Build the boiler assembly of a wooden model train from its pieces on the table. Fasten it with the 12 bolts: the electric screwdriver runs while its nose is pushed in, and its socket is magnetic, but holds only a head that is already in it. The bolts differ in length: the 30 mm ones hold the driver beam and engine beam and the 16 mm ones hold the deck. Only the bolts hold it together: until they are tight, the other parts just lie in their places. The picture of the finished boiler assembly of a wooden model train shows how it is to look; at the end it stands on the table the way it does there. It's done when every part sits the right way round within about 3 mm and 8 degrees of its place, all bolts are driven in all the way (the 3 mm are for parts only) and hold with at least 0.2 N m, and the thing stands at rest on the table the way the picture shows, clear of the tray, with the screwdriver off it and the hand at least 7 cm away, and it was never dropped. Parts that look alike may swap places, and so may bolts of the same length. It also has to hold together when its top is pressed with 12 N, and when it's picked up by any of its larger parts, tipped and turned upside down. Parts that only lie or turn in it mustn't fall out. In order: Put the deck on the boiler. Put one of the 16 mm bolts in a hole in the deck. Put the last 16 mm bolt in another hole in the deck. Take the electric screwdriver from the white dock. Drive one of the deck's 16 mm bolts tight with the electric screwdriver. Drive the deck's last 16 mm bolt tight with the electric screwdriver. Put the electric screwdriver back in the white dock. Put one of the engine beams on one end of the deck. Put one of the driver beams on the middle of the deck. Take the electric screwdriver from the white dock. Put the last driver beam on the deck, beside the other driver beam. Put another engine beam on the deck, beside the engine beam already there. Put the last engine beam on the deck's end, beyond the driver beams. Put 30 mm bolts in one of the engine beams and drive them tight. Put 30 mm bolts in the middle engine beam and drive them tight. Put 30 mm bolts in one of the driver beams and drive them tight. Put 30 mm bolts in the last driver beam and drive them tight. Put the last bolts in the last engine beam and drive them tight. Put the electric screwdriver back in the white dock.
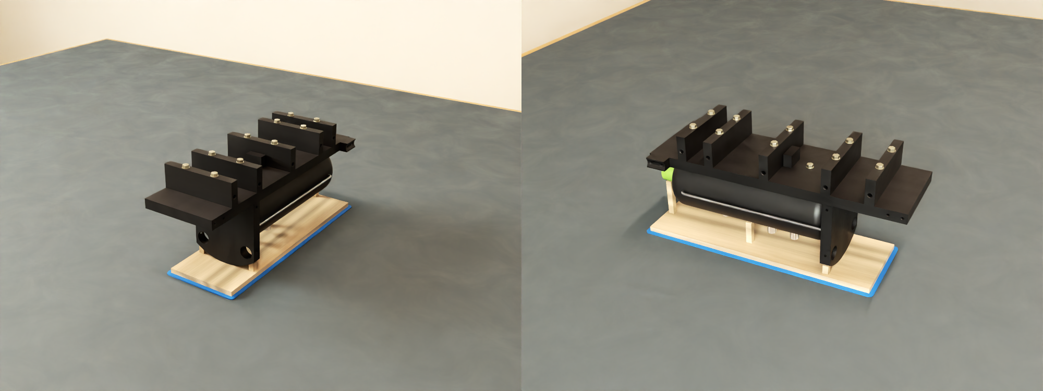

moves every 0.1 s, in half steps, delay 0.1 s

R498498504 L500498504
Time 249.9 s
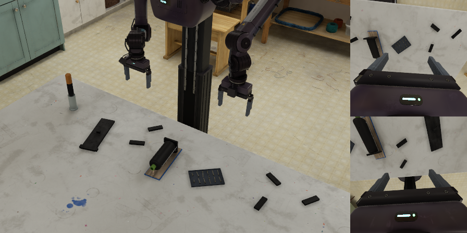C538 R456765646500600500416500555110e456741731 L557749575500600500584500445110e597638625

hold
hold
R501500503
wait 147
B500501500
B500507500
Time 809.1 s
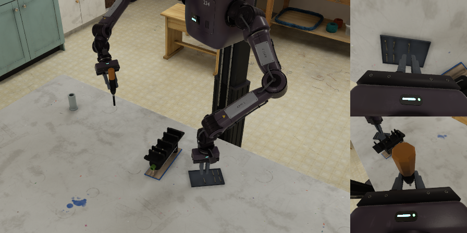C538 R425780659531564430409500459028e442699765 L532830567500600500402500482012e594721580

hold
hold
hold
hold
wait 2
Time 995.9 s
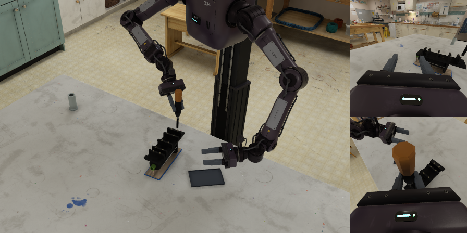C538 R504778613531565431409500459028e444725727 L528796557400508494494505600060e615720590

hold
hold
hold
hold
R500496504
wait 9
R501500503
R501504503
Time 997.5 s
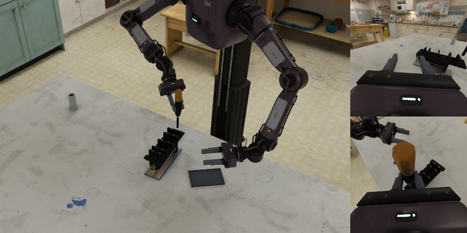C538 R504778613531565431409500460028e444725727 L528796557400508494494505600060e615720590

R501504503
R499504502
R499504502
hold
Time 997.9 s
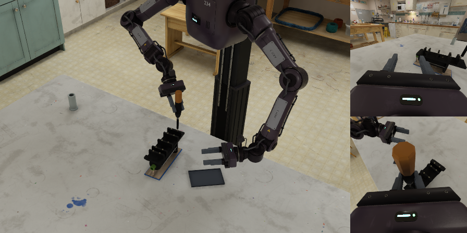C538 R504780612531565431409500460028e444725727 L528796557400508494494505600060e615720590

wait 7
R500498504
R500500504
hold
R500502504
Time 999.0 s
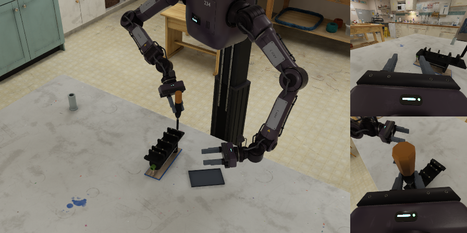C538 R504780613531565431409500459028e444725727 L528796557400508494494505600060e615720590

hold
hold
R500502504
hold
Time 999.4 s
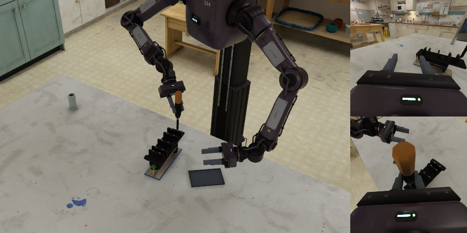C538 R504780613531565430409500459028e445726728 L528796557400508494494505600060e615720590

hold
R500504504
hold
R500504504
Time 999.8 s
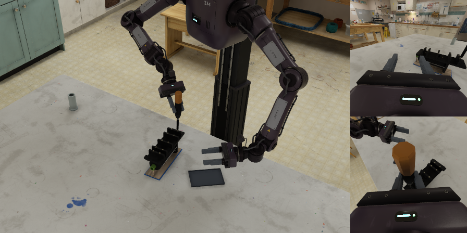C538 R504780613531565430409500460028e445726728 L528796557400508494494505600060e615720590

R500504504
R500506504
hold
R500506504
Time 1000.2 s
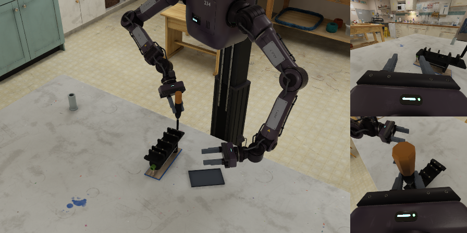C538 R504781613531564430409500460028e445726728 L528796557400508494494505600060e615720590

R499506506
hold
R498508504
R498508504501500503500
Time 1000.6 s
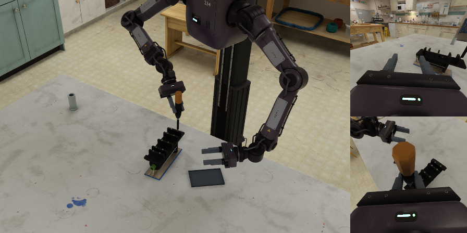C538 R504781613532564430409501459028e445726728 L528796557400508494494505600060e615720590

R498508505
R495510507
R495512507
R495514507
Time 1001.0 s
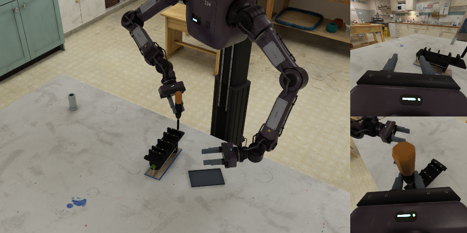C538 R504781613532564430409501459028e445726728 L528796557400508494494505600060e615720590

hold
hold
hold
hold
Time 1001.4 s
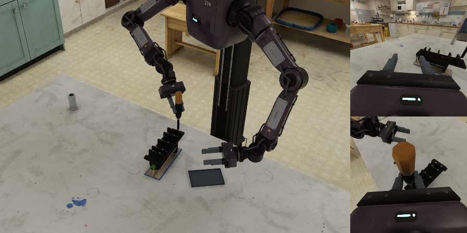C538 R504781613532563430409501459028e445726729 L528796557400508494494505600060e615720590

R493514506
hold
R495514507
hold
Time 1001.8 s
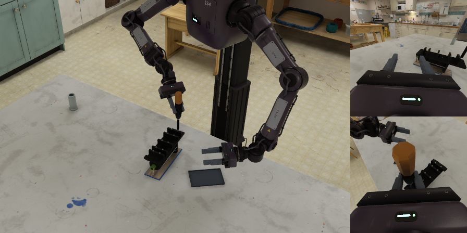C538 R504781613532563429409500459028e445726729 L528796557400508494494505600060e615720590

hold
hold
R496516509
hold
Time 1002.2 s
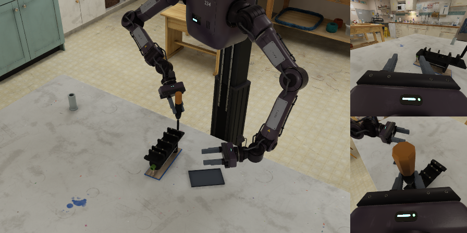C538 R504781613531563429409499459028e445726729 L528796557400508494494505600060e615720590

hold
hold
hold
R492518508
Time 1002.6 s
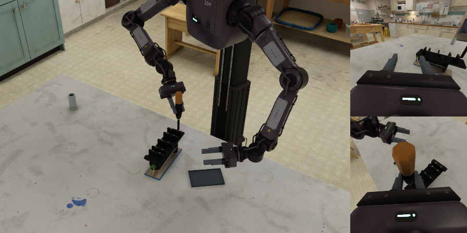C538 R504781613532563429409500459028e445726729 L528796557400508494494505600060e615720590

hold
hold
hold
hold
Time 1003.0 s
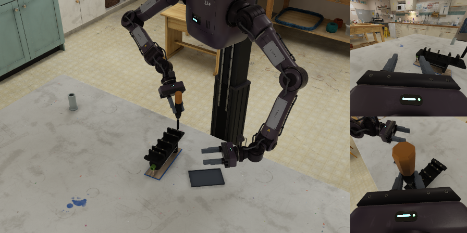C538 R505781613533563430409501459028e445726729 L528796557400508494494505600060e615720590

hold
hold
hold
hold
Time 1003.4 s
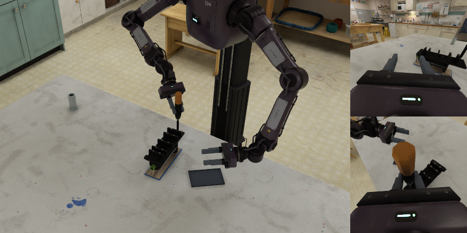C538 R504781613531563429409500459028e445726729 L528796557400508494494505600060e615720590

hold
R497520503
hold
hold
